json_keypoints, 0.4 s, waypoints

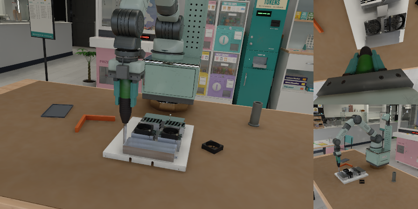R 518 -67 180, 0 0 -100, 1 100 0, 37. Camera 1210 152 428, -93 -17 -33, -20 98 7
{"arm": {"points": [518.2, -66.8, 300.1, 517.8, -95.0, 180.0, 518.4, -38.1, 180.1]}}

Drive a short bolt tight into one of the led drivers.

{"arm": {"points": [517.5, -66.4, 296.3, 517.1, -76.3, 176.3, 517.4, -56.1, 176.4]}}
